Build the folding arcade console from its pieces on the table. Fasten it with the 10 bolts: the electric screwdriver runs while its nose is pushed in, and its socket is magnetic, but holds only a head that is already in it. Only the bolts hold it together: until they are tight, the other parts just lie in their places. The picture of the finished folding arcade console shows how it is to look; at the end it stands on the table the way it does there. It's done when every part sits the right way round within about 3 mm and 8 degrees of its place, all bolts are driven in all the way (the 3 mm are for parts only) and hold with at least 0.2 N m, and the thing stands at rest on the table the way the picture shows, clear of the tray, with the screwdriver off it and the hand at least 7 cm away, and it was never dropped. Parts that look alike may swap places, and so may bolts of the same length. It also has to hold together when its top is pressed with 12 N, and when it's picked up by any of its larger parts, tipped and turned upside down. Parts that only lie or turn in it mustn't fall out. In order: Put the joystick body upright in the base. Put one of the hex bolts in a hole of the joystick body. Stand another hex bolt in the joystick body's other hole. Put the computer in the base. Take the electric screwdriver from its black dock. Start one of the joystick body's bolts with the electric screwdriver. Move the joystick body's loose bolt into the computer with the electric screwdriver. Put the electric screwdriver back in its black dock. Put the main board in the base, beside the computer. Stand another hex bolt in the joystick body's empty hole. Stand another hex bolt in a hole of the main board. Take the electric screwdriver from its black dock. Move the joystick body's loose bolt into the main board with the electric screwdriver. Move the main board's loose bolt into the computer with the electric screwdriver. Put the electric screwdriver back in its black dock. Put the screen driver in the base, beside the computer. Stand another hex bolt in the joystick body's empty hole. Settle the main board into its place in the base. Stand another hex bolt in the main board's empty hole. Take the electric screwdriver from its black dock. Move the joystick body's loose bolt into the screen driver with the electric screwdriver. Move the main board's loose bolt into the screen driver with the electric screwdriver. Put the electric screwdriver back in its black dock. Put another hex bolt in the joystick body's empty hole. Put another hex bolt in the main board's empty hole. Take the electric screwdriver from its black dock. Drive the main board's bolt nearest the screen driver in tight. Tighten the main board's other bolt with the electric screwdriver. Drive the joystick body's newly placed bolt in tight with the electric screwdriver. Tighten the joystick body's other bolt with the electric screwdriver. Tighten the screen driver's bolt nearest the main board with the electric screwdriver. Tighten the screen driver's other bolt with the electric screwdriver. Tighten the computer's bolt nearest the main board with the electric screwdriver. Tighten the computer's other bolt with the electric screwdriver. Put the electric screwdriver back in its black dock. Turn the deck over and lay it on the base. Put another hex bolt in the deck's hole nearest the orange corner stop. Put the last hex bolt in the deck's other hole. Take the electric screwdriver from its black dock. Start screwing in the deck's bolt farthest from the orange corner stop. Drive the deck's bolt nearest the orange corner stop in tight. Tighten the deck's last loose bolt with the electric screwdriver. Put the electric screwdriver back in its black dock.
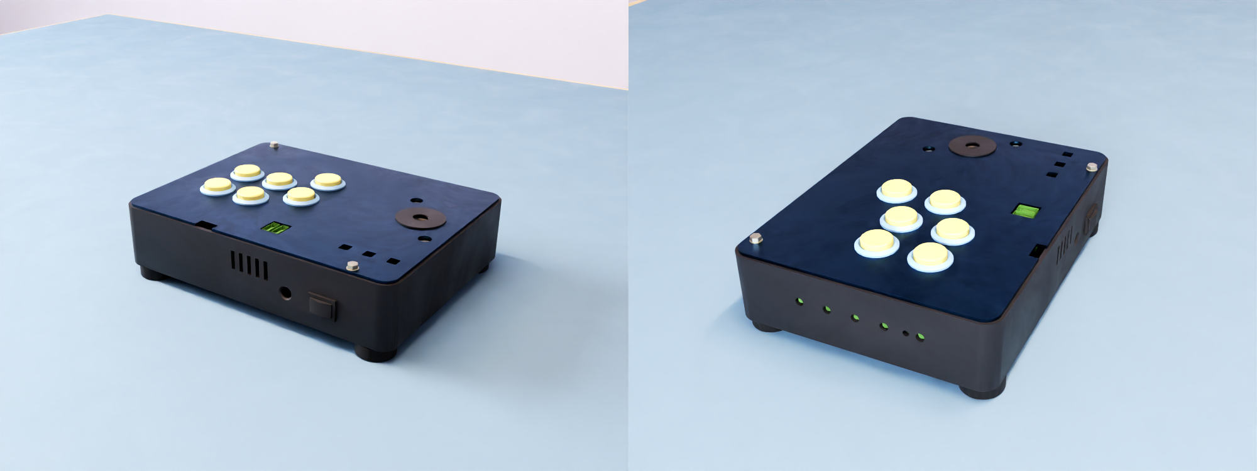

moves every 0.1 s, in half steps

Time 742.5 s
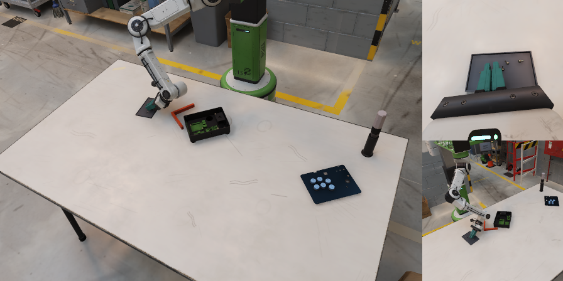C546 R392780583420558516520500598006e401681610

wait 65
R500498500
R502484499502498499500
R509468495503498496500
R529466487510494488500
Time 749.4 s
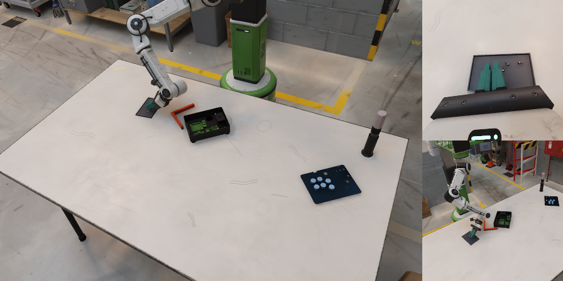C546 R392777583420558516519499598006e401678610

R550472479518490482500
R568480470523484475500
R580486464528480470500
R586486461528478468500
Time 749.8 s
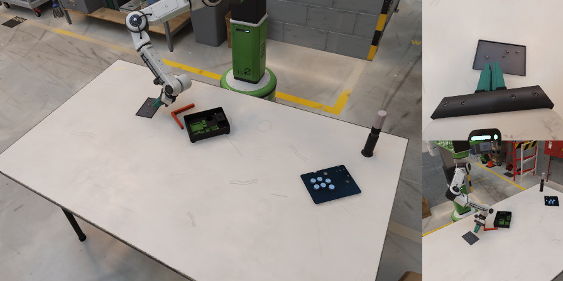C546 R406772577430569518506481598006e402673604

R588486462528476466500
R592486465527474464500
R595488463525472465500
R595488461523472466500
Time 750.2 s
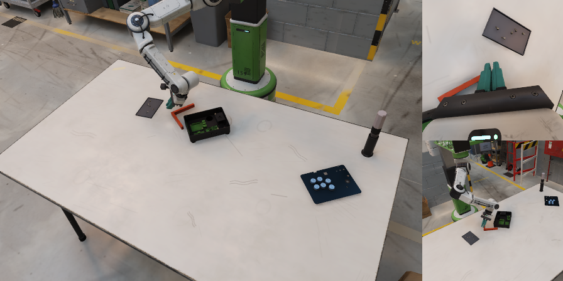C546 R426769569445581521480463591006e405671596

R596488460522472464500
R596488460519470463500
R595488461517468462500
R595490461517468462500
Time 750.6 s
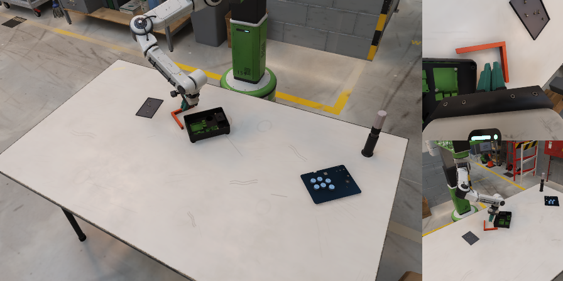C546 R446766560463590523450460577006e410672588

R593490462515468463500
R595490463512468462500
R594490464511468463500
R595492463508466462500
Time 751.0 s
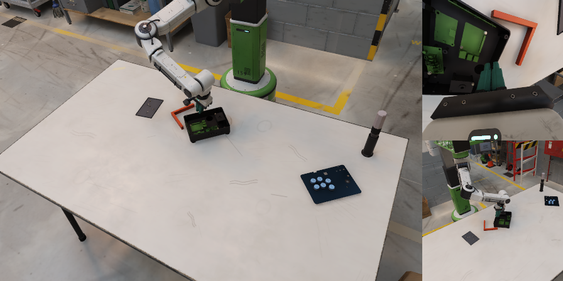C546 R467764552483595526424470558006e416676582

R595490461506466463500
R587488465505470466500
R578488467503474470500
R565492474500478473500
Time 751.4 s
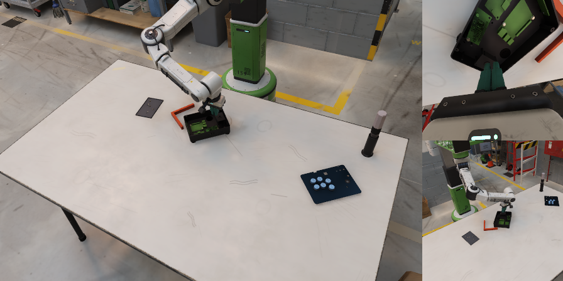C546 R485762544501596528408490537006e423680576

R550494479500482478500
R529504487500490487500
R513514495499496494500
hold
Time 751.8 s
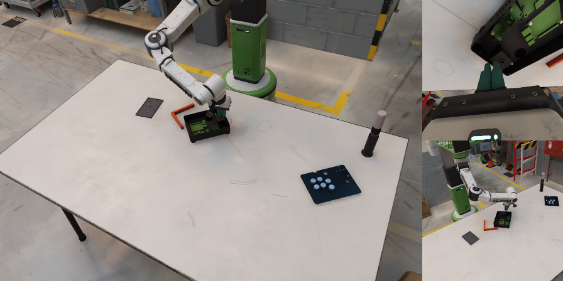C546 R493763541509596528404500529006e426684574

hold
R500500500
hold
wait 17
R500504500
